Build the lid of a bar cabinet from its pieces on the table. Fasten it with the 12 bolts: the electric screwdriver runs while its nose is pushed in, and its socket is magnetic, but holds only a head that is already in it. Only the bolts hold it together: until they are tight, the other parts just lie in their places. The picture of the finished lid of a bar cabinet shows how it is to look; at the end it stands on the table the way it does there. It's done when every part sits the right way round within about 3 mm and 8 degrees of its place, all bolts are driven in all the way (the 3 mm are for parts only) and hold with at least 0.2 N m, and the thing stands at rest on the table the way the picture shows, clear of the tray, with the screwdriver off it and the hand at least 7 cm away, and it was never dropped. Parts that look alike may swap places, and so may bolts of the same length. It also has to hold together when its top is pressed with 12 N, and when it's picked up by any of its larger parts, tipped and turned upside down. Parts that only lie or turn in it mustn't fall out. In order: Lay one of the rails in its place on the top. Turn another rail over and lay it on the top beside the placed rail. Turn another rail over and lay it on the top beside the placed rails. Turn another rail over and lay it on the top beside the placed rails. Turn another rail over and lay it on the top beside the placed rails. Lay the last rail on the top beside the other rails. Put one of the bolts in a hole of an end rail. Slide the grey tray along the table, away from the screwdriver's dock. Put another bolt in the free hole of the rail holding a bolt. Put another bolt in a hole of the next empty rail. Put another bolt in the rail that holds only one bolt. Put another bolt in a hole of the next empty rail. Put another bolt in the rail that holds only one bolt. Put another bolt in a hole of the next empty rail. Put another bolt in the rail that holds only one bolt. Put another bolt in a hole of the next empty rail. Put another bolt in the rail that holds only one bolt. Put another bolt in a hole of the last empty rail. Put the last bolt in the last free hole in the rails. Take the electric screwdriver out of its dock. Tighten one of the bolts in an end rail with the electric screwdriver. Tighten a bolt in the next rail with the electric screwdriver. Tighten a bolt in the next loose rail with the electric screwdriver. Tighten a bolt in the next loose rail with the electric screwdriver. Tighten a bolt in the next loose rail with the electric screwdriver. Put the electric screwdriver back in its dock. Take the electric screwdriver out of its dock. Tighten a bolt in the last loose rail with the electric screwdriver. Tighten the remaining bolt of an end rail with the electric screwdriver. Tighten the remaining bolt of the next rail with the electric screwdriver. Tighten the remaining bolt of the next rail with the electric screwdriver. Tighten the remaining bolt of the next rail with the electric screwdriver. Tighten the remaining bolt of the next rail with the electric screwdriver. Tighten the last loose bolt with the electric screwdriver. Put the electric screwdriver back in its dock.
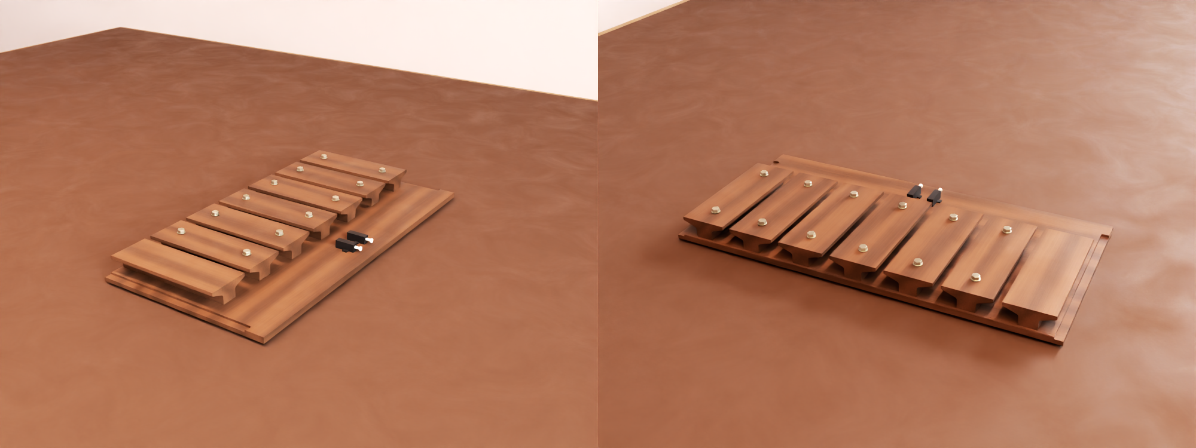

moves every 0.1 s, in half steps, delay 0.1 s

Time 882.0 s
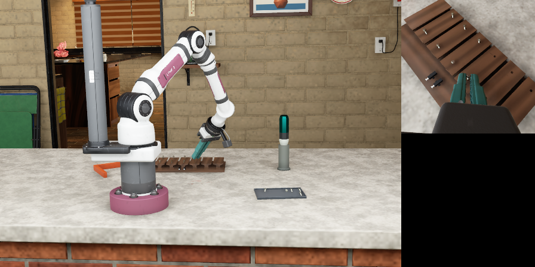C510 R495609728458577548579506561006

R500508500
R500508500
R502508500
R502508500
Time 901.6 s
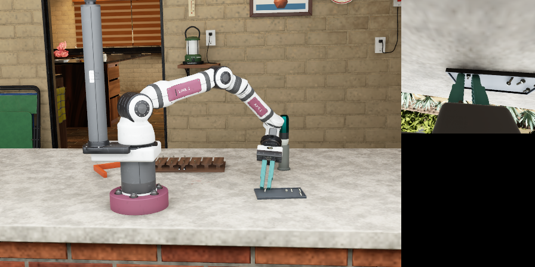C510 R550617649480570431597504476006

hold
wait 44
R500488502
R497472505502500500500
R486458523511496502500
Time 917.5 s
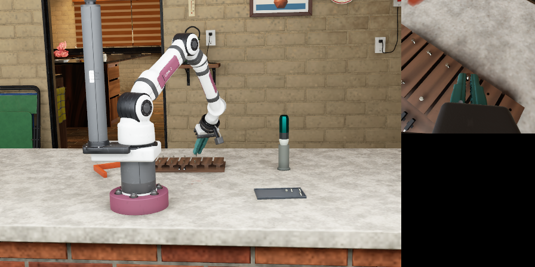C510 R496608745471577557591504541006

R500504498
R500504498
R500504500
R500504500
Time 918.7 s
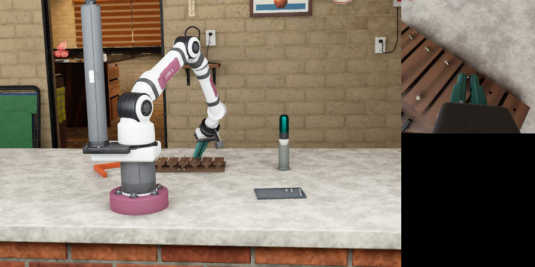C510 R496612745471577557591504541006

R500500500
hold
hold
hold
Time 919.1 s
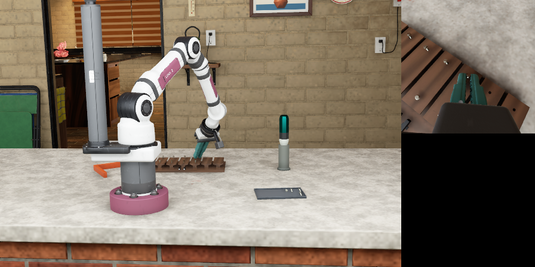C510 R497612745471577557591504541006

hold
hold
hold
hold
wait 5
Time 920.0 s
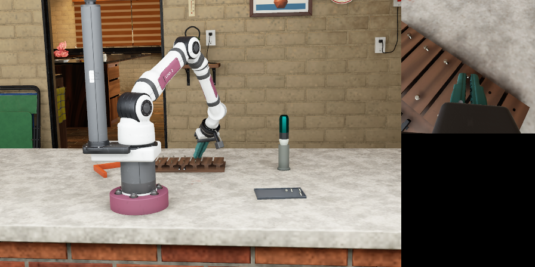C510 R497612745471577557591504541006

hold
hold
hold
hold
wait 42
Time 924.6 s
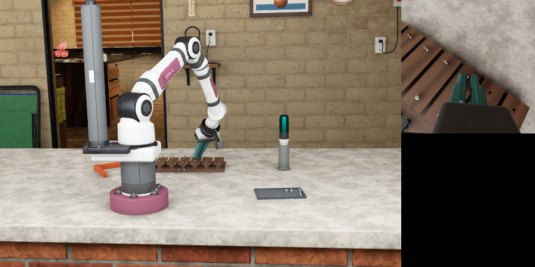C510 R497612745471577557591504541006

hold
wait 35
R500500500500500500514
R500500500500500500504
hold
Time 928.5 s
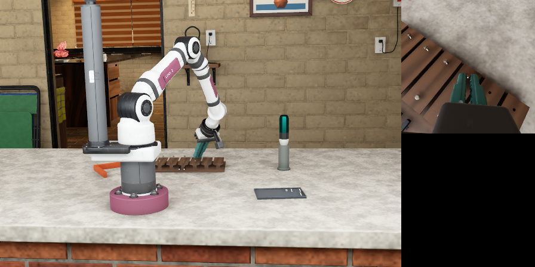C510 R497612745471577557591504541006

hold
R500496500
R500484498
R507474493498500500500
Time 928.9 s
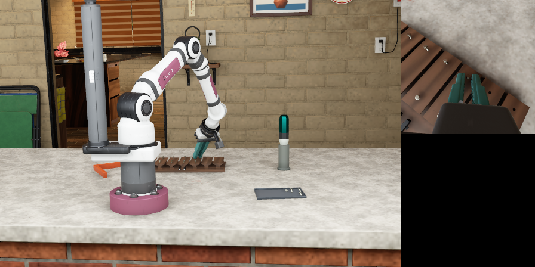C510 R496611745471577557591504541010

R522472475492504500500
R534476457484506499500
R546482442477508498500
R554486432475508497500
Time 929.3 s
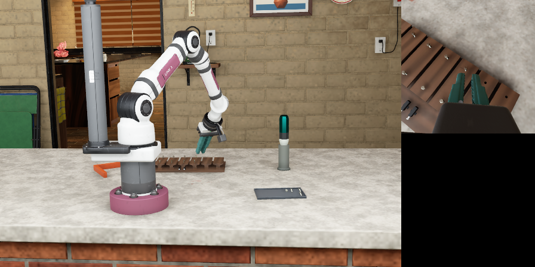C510 R502606738473581552592507538010

R557490430473508497500
R557494430471510498500
R561496427469510498500
R565496424467510496500
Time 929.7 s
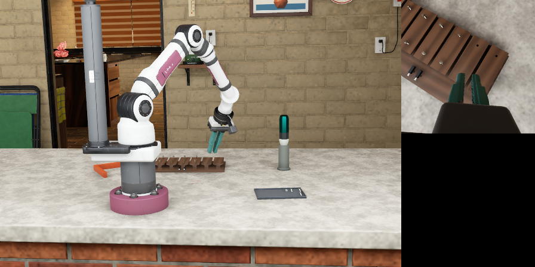C510 R513604723477590537595512530010

R568494421467510496500
R570496421467512496500
R569500417467512496500
R569504415465512497500
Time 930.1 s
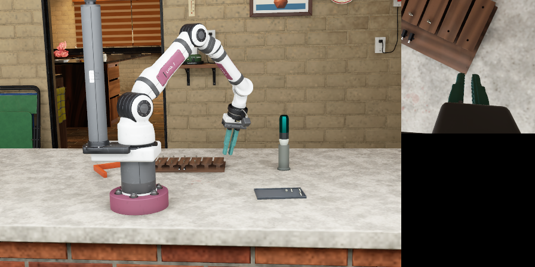C510 R527603707481597517597516519010

R570504413465512497500
R572502412467510496500
R569504417467510496500
R568508419464512495500
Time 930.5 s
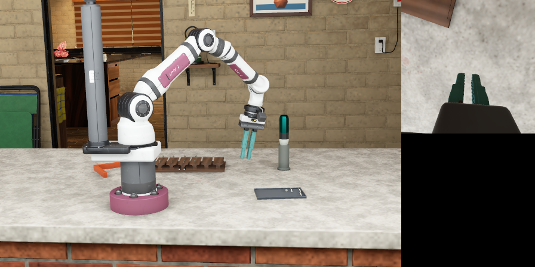C510 R540603690482598499598518509010

R569510417464512495500
R572512412467510496500
R570514411467510496500
R566516410467510496500
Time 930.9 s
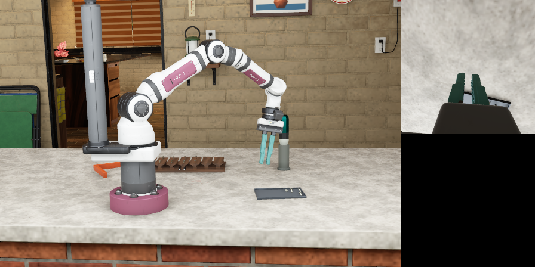C510 R556605670483595475599516495010

R564514412467510496500
R560516423471510496500
R550522441477506496500
R535526460483504497500
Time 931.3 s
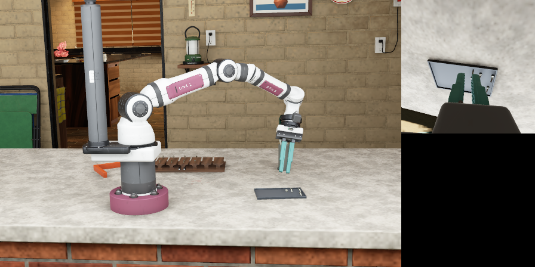C510 R569607653482588457598513484010

R518524476
R506520489
hold
R500504500
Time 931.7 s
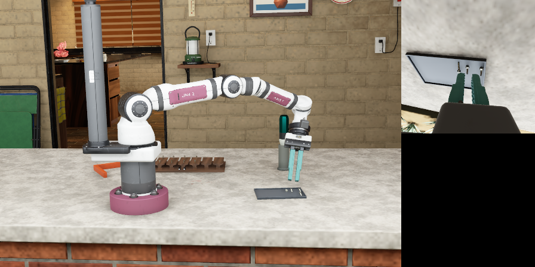C510 R572612649482586452598511482010

hold
hold
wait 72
R500502500
R497508496498498500500
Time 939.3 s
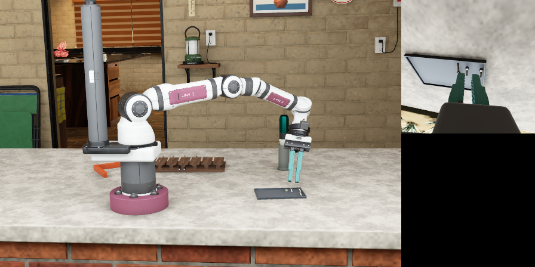C510 R572612649482586452598511483010

R495514495498496500500
R495516493500496500500
R496512493500496498500
R496510493
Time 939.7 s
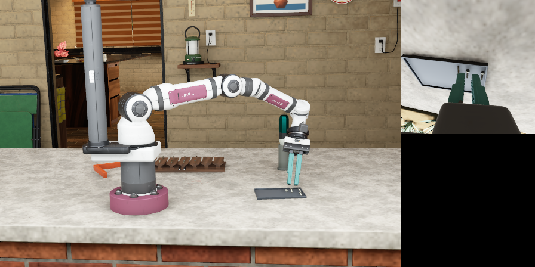C510 R571615647483586451598511485010

R497510494500498500500
R499508494
R499506496
hold
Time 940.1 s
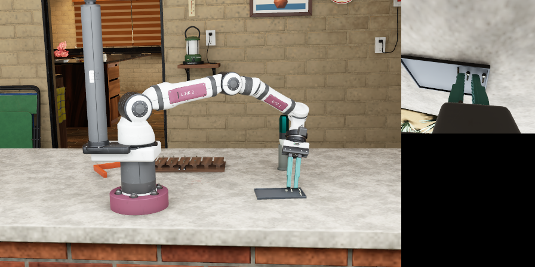C510 R570617646484585451598511486010

R498502502
hold
R500500500500500500490
hold
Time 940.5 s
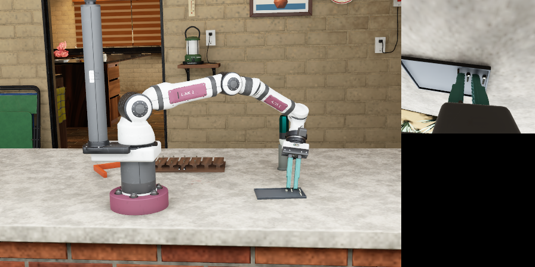C510 R570617646484585451599511486010

hold
hold
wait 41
R500492500
R500478500
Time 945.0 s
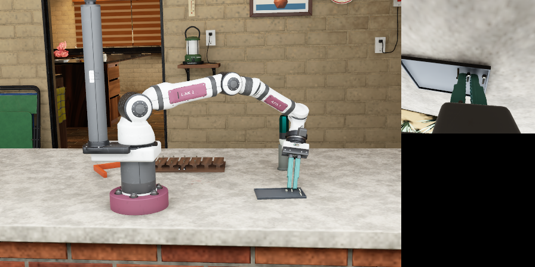C510 R570616646484585451599511486006

R490464510507496503500
R475454527515492505500
R462454544522490508500
R454462556529488511500
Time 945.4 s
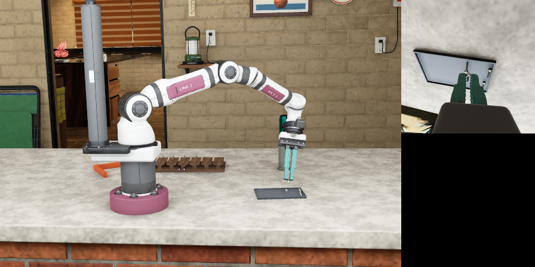C510 R566608651484589458599514493006

R449470563531486514500
R447476563533486514500
R449482563533486512500
R451486561535484511500
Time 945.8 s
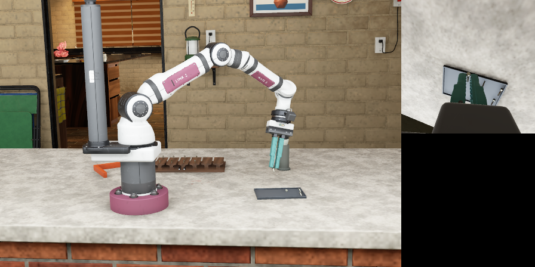C510 R556603665481595477597521507006

R450488559533484514500
R451490561533486514500
R449492563533486514500
R449494563535484511500
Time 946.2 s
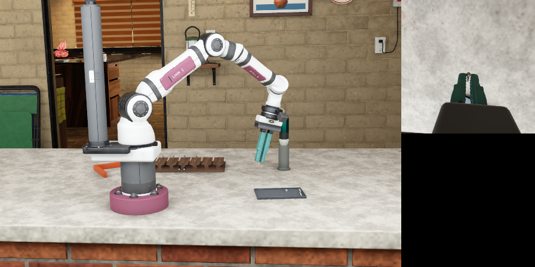C510 R545601678474596497594526523006

R449496563535484511500
R449494563533486512500
R447494563533486512500
R445496564535484511500
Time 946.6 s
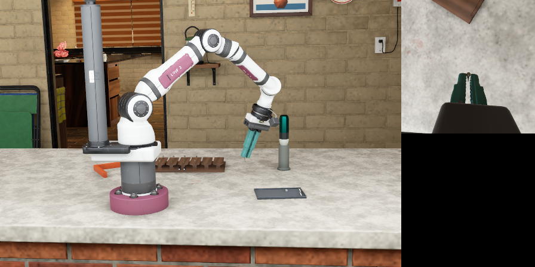C510 R535600691466593516588525540006

R447498563535484513500
R452500565533484514500
R452502565533486512500
R452504565535486511500
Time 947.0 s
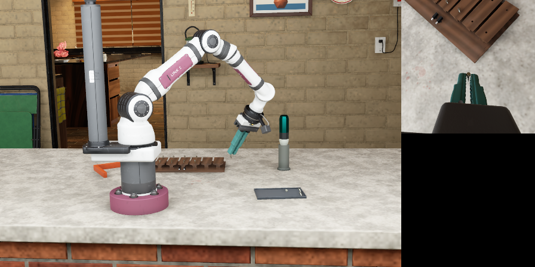C510 R524600705456584533581521555006

R450506565535484511500
R450508565535484511500
R449510563533486512500
R451512563533486512500
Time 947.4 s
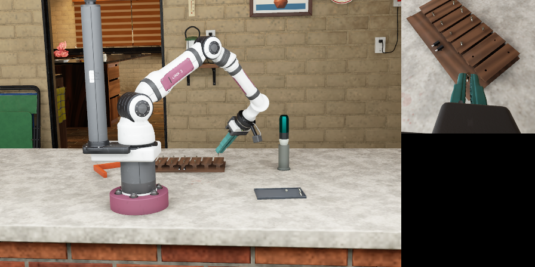C510 R513602719445570545572513568006

R457518553528488509500
R467524539522492508500
R478526525515496505500
R490524512
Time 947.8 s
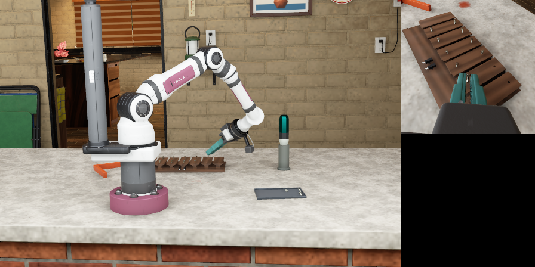C510 R506606728438559552567505574006

R496518503
hold
hold
hold
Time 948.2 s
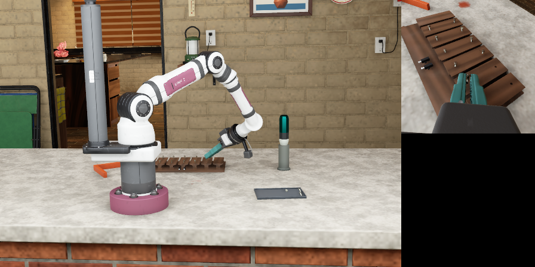C510 R506608728438559552567505574006

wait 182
R500502500
R500504500
R502506500
hold
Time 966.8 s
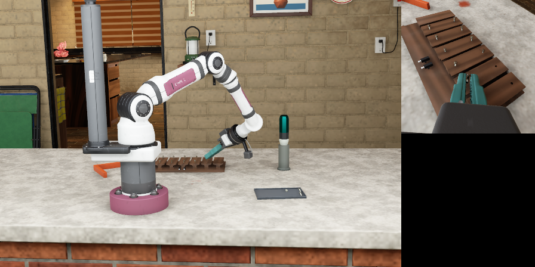C510 R506609728438559552567505574006

R500504500
R500504500
R500506500
R500506500
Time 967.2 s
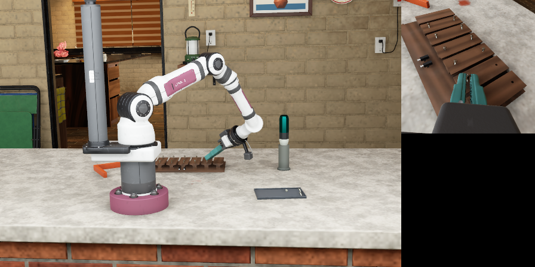C510 R506610728438559552567505574006

R500508500
R500500500
hold
hold
